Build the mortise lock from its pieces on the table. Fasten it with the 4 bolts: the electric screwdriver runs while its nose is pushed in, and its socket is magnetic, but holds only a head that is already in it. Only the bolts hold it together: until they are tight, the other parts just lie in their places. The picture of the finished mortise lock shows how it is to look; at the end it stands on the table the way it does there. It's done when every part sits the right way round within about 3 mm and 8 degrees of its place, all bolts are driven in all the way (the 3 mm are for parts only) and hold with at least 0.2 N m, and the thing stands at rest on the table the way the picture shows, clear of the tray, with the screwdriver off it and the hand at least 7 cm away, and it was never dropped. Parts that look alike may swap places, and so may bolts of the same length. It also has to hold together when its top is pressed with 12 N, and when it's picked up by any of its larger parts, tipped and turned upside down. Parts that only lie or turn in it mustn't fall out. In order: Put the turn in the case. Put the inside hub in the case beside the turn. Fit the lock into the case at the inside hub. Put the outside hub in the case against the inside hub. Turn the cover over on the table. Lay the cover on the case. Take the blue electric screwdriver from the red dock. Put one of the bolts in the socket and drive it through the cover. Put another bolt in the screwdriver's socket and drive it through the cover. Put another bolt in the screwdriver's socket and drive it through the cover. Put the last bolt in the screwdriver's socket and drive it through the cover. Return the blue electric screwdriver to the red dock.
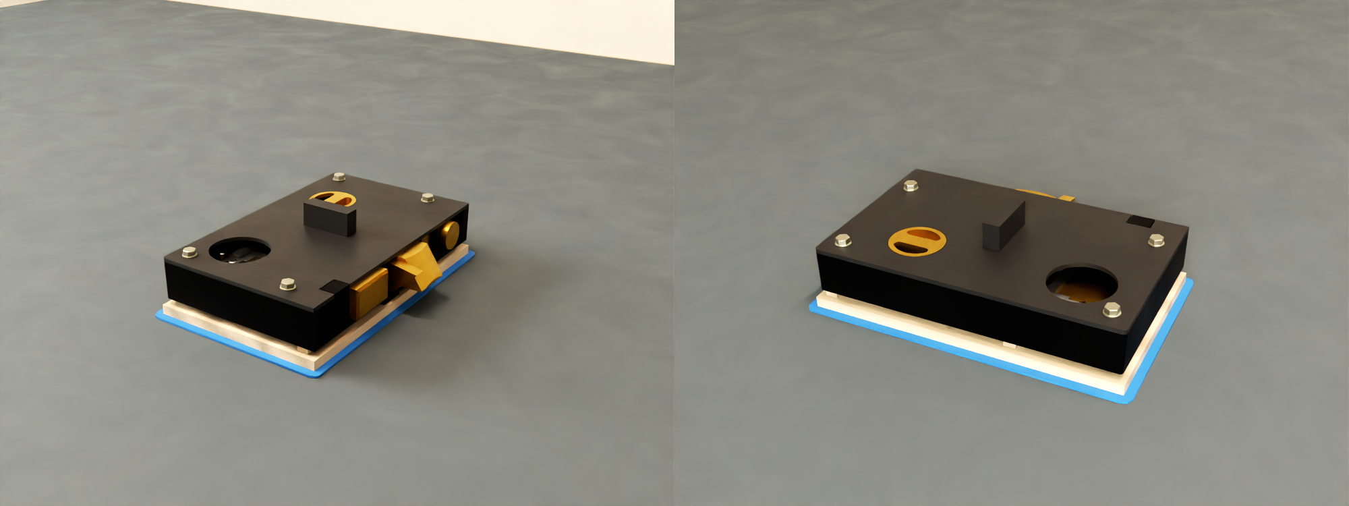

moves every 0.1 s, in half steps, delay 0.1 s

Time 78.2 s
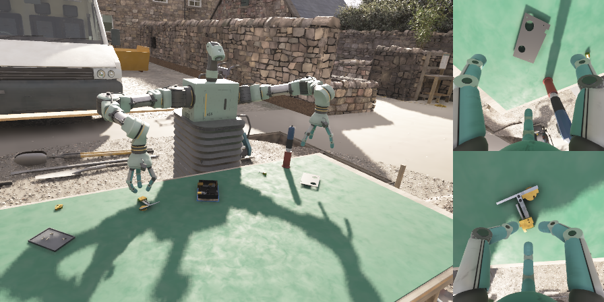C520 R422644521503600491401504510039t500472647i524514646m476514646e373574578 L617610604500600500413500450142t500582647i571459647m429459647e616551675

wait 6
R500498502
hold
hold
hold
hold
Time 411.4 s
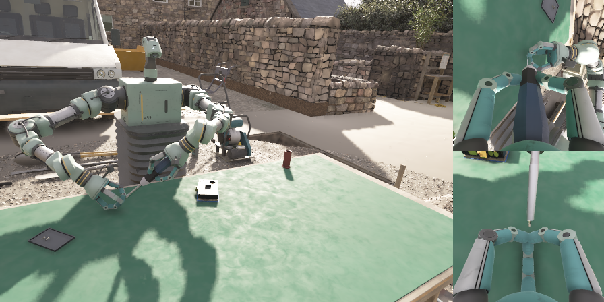C520 R411650500580560506481535408000t500493631i505503631m494503631e306598534 L441618502430571494442438447025t500521644i516489644m481490645e498579575

L522476506m532522474
hold
hold
hold
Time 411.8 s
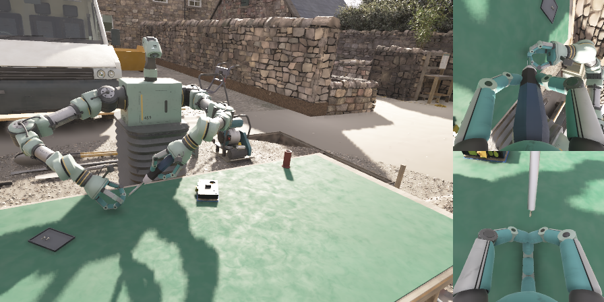C520 R411650500580560506481535408000t500493631i505503631m494503631e306598534 L443616503430571494442438448025t500521644i516489644m480490645e500577576

hold
L501494504
hold
hold
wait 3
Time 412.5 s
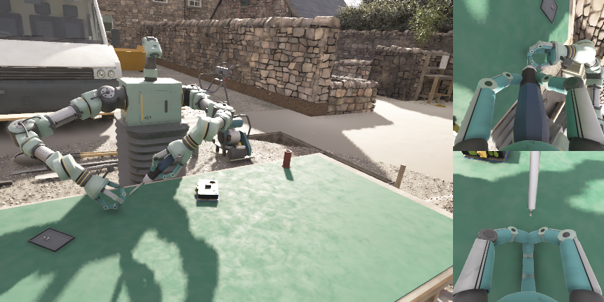C520 R411650500580560506481535408000t500493631i505503631m494503631e306598534 L443615502430571494442438447025t500521644i516489644m480490645e499577576

hold
hold
hold
hold
hold
Lt500471482
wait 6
Li471522475
hold
hold
hold
hold
hold
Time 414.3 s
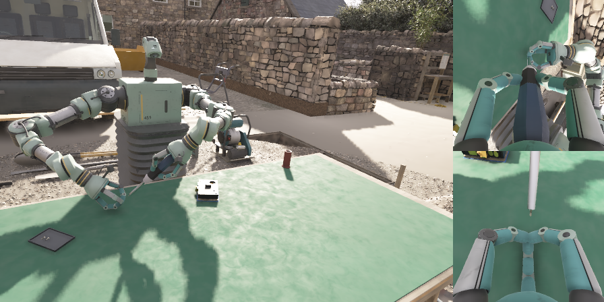C520 R411650500580560506481535408000t500493631i505503631m494503631e306598534 L443615502430571494442438447025t500521644i516489644m480490645e499577576

hold
Lm531522474
hold
hold
Lm531522475
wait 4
R498496500504504501500t500503498i497498497m505498497 L503492506
R495494497513510504500t500500499i501500500m501500500 L507488507
R490490492528524509500t500493501i507504501m494504501 L518478511497502496500
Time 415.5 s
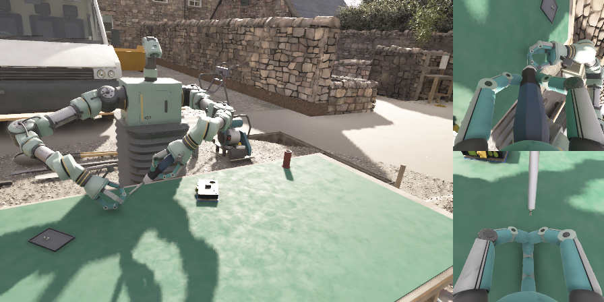C520 R410650499580560506479537410000t500492631i505503631m494503631e306598534 L444615503430571494442438447025t500521644i516489644m480490645e500577576

R485484486543536514500t500497501i505502501m497502501 L531468514495504493500
R480480479560550517500t500491501i510505502m491506501 L548456526491512483500
R475478476571560521500t500497501i503502501m497502501 L562446537485520474500
R472478473575570522500t500491500i509505500m492505500 L571442552481530463500
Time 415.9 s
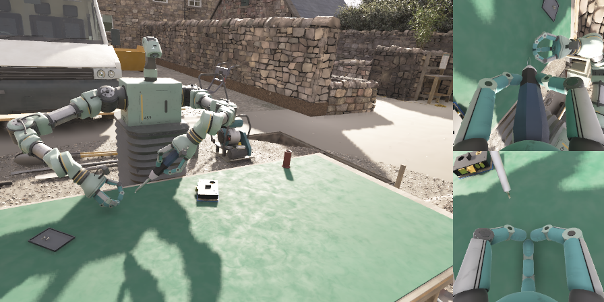C520 R407648496575566506453560435015t500484633i513507633m487508633e306594533 L451609506435576494434441454025t500521644i516489644m480491645e504571578

R471478473576574524500t500498500i502501500m498501500 L577446563479536453500
R471478473574576525500t500491500i508505500m492505500 L580454568480542447500
R471478473572578523500t500493500i506504500 L583466572481546444500
R470480471570580524500 L584474570486550446500
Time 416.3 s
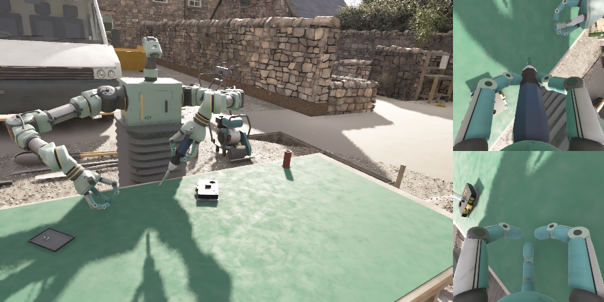C520 R401644490567574505427568492030t500476633i520512632m480512633e307590531 L465602516460591496411460479025t500521644i515489644m480491645e512556585

R470482471568582524500 L584482570488552445500i472523475
R472484471565584522500 L579490564492548449500
R472484471563586523500m499500500 L570498560497544454500
R472488473561588523500 L554506547500532465500
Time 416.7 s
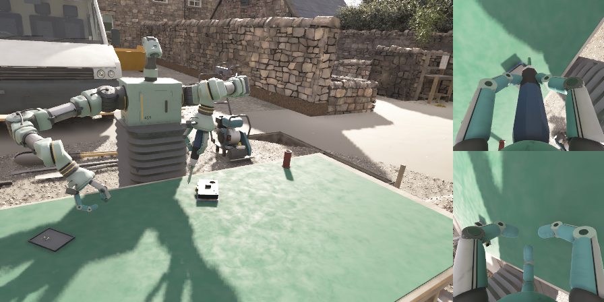C520 R396642485559580505430548553036t500474633i522513632m478513633e309588530 L480601528489599498401489508025t500521644i515489644m480491645e516545593

R472490473559588523500 L537512532502524477500
R472494471555590522500 L520514519502512487500
R472494471553592523500 L510514508
R472496471551594523500 L501510504
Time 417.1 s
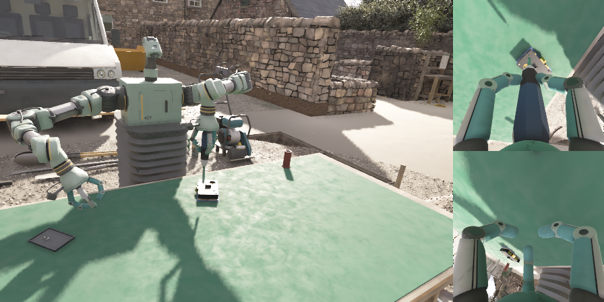C520 R391642479550586505467514593036t500474633i522513632m477513633e311586527 L485604532500600500402500519025t500522644i515489644m480491645e517543595

R471494473549596521500 L499508504
R471494473545596522500e523486483 L499506504
R471494473543598522500 L501504504
R472494473541598521500 L501504504
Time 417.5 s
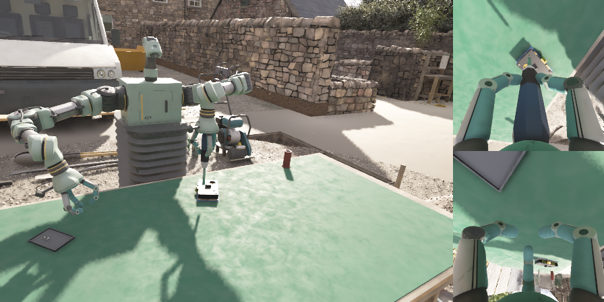C520 R385641474541591504524485596036t500474633i522513632m477513633e315584525 L485606532500600500402500519025t500522644i515489644m480491645e517544594

R472496471537600522500 L501504504
R472496471535600522500 L501502504
R472496471532602520500
R472500473530602521500
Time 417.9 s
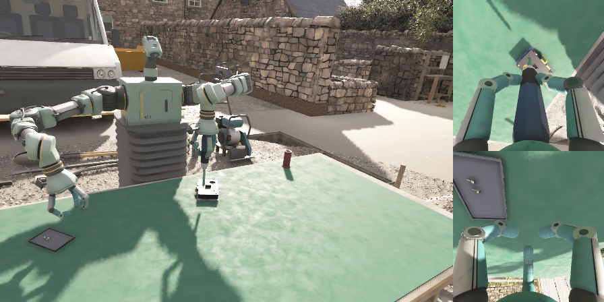C520 R380642468530595503576474560036t500474633i522513632m477513633e319583522 L485607532500600500402500519025t500522644i515489644m480491645e518544594

R471502473526604521500 L501496504
R472506473522604520500
R470508471520606521500
R472508471516606519500 Li472523476
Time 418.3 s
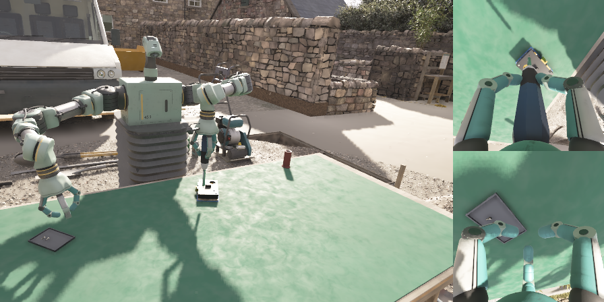C520 R375643463520598502598480500036t500474633i522513632m477513633e323583520 L485607532500600500402500519025t500522644i515489644m480491645e518544594

R472508473516606519500
R472510473512606520500 Lm531522476
R473510475510606519500
R473508475505598517500
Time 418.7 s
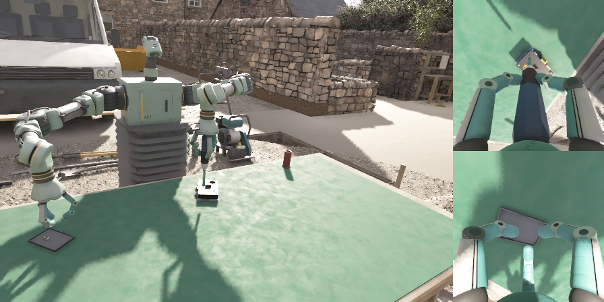C520 R370645457509600501579493439036t500474633i522513632m477513633e328584518 L485607532500600500402500519025t500522644i515489644m480491645e518544594

R476506478503588516500
R481504483500568512500
R488502490500546508500
R493500497499526504500
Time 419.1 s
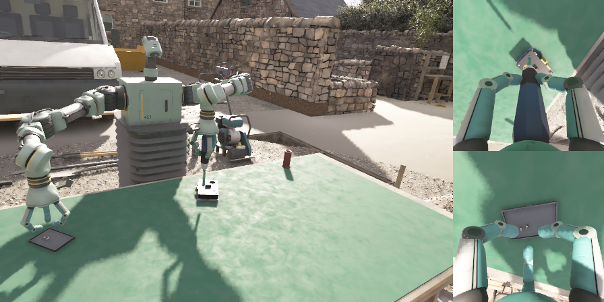C520 R366647453502600500545499411036t500474633i522513632m477513633e332584517 L485607532500600500402500519025t500522644i515489644m480491645e518544594

hold
R501496504
hold
Li473523476
hold
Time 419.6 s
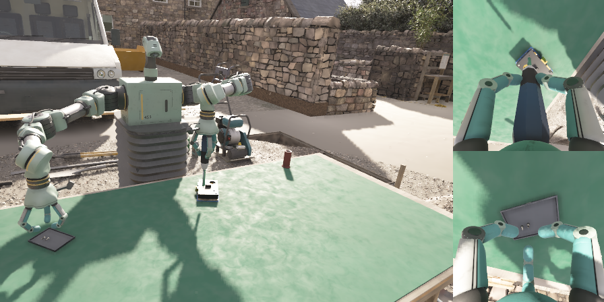C520 R365647453501600500541500409036t500474633i522513632m477513633e333584516 L485607532500600500402500519025t500522644i515489644m480491645e518544594

hold
hold
hold
hold
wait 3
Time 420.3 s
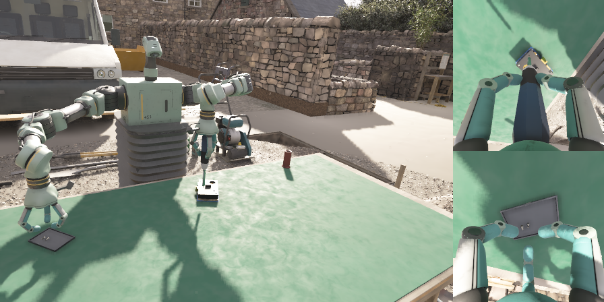C520 R365647453501600500541500409036t500474633i522513632m477513633e332584516 L485607532500600500402500519025t500522644i515489644m480491645e518544594

Lm530522476
hold
hold
hold
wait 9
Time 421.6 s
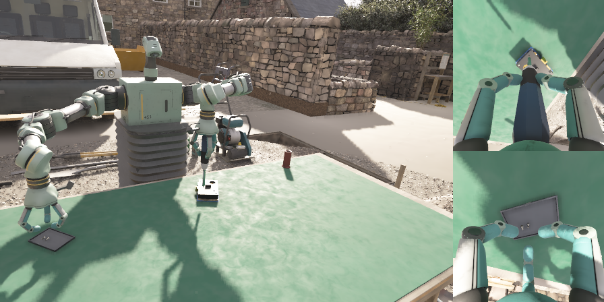C520 R365647453501600500541500409036t500474633i522513632m477513633e332584516 L485607532500600500402500519025t500522644i515489644m480491645e518544594

L500498502
L500502502
L498508502i473524476
L498510502
L498512502
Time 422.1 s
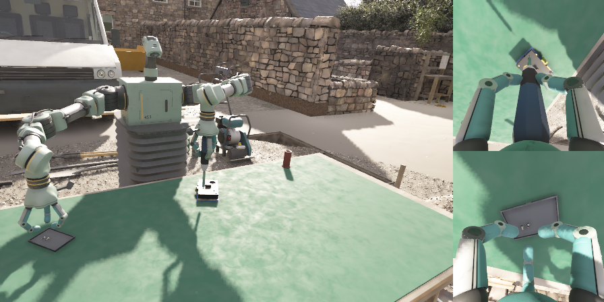C520 R365647453501600500541500409036t500474633i522513632m477513633e332584516 L485609532500600500402500519025t500522644i516489644m480491645e518545594

L498512502
L498512502
L499510504
L501508504
